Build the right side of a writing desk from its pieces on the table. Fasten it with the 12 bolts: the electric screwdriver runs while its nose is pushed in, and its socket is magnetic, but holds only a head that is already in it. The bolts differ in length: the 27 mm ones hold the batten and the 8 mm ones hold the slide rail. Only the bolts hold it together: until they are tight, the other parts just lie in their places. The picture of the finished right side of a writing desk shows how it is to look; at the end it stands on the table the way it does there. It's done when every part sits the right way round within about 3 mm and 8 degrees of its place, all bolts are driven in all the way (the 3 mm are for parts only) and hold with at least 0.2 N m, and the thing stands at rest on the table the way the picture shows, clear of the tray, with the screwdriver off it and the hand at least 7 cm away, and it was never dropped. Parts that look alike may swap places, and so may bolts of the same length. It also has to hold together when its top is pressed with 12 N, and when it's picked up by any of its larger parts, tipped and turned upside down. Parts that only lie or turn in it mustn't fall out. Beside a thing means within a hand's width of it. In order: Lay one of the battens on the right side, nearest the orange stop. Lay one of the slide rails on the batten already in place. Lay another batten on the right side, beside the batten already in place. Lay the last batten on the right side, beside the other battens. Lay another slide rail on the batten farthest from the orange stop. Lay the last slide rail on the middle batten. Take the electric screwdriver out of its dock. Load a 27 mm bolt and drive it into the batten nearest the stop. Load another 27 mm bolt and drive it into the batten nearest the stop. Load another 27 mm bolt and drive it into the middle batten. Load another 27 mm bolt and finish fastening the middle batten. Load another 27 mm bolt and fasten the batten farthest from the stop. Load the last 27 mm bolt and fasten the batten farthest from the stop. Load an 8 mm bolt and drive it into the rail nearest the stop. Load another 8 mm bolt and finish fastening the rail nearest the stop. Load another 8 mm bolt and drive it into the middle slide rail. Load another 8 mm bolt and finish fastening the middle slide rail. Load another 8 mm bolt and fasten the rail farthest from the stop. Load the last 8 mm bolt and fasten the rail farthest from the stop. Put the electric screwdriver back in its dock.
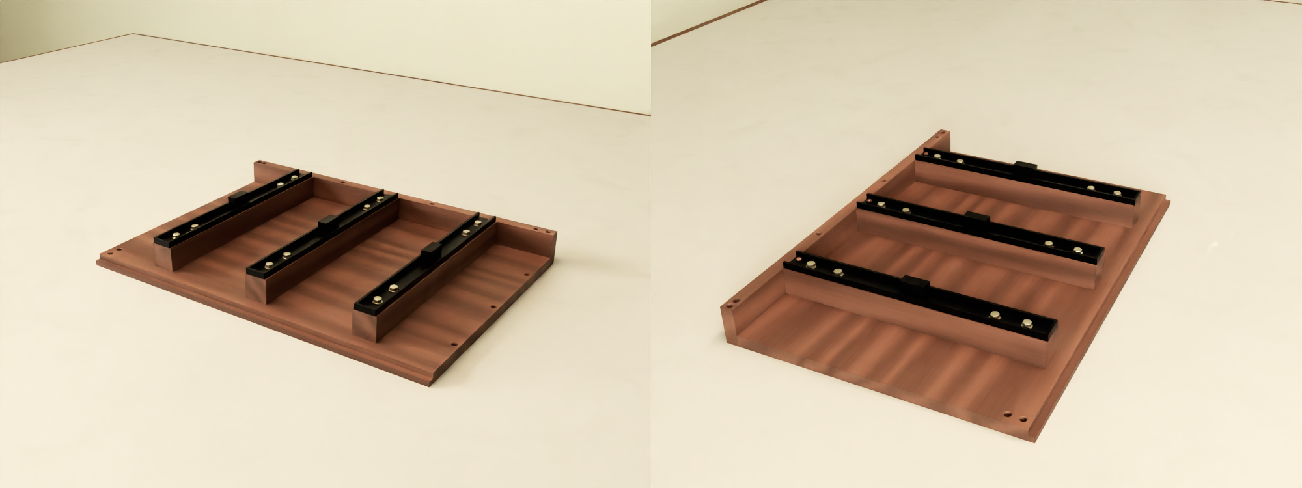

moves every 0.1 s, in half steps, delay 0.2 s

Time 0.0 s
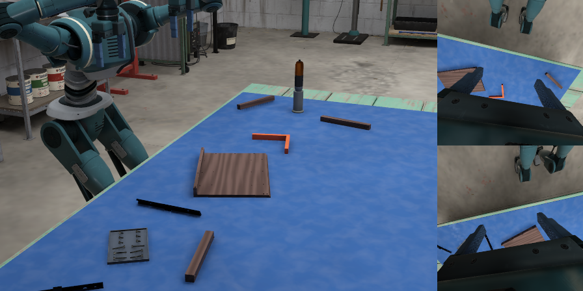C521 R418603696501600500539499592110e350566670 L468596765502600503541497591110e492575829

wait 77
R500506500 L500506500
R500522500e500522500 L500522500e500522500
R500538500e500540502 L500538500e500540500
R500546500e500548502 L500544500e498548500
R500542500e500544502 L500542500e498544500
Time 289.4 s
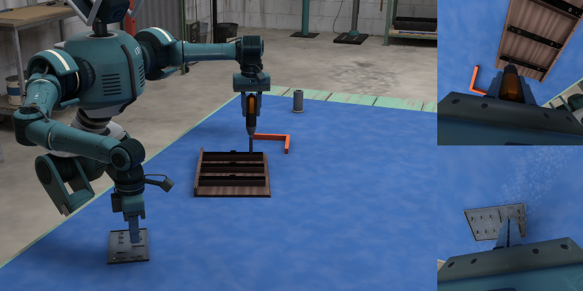C521 R451676552499600501526501403002e387617592 L526645687497600502400497497032e526610759

hold
hold
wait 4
Le498548490
hold
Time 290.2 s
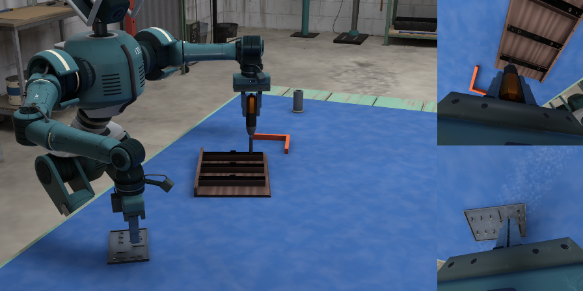C521 R451676552499600501526501403002e387617592 L526645688497600502400497497032e526610759

L502514500
hold
hold
hold
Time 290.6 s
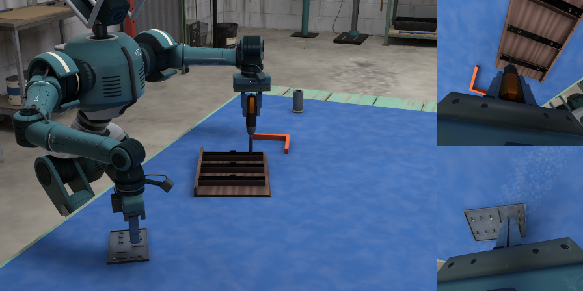C521 R451676552499600501526501403002e387618592 L526645687496600502400496497032e526616758

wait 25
R502500502
R506500511503498495500 L500512500
R510496525506494487500 L502510500500500502500e501494506
R514492546510486474500e451506496 L506506499501500508500
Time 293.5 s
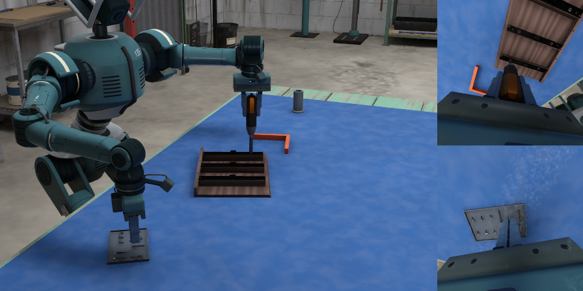C521 R452676552499600501526501404002e387618592 L526645687496600502400496497032e526616758

R520484566514480465500 L514502500500500514500
R529476582519478456500 L524504500500500524500e500490500
R533478594522476450500 L532508498502500532500e501490492
R533474598519476446500 L536510498502502534500e499488484
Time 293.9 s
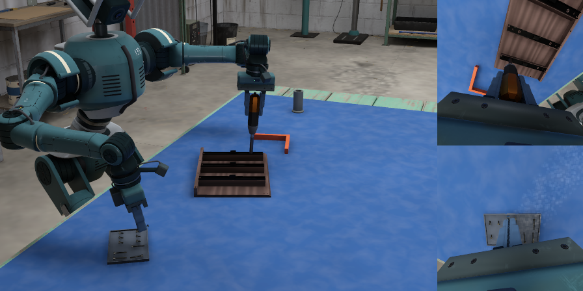C521 R455673564520597510537502407002e377619591 L529645687489599502401489497032e526613758

R531472596517478446500 L532512498502504532500e498490478
R529470596515478445500e441516512 L526510498501500526500
R524472593513480445500 L518506499501500516500e500492486
R523474583511482449500e460520513 L512492498499500508500
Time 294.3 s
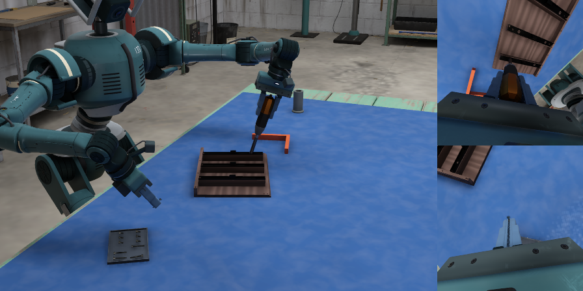C521 R462666585553580528553495415002e362621593 L537646687465594503406465496032e526610754

R522472567509486458500 L508482499e499474496
R518482548507490472500e489518504 L503472491498498500500e497466496
R513484528503496483500 L493462481496494501500e497462492
R507492517503498491500 L471468462494490503500
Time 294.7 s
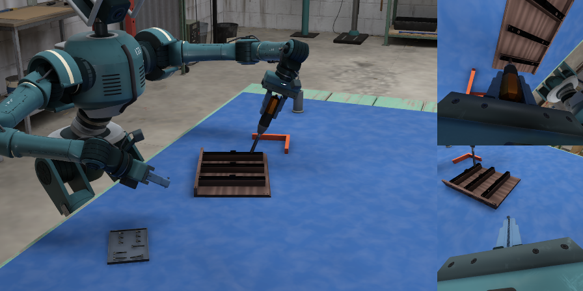C521 R467660602572556540558482421002e353625596 L539644686460592503408460496032e525609751

R503492506 L452472445490486504500
L438480434491482506500
L430482427489480508500
L426480426489480508500
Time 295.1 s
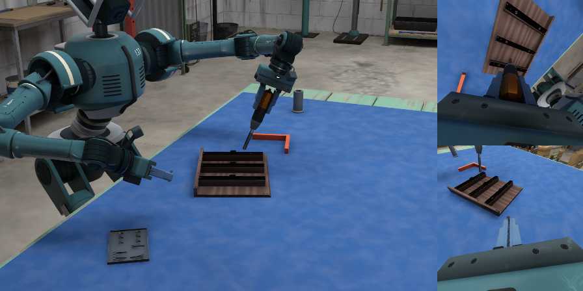C521 R468659605575551542558479421002e353626596 L531638677458591495410458490032e525604749

L429480429489478506500
L428480427487478506500e494494479
L428482425487480508500
L428480425487480508500e492504465
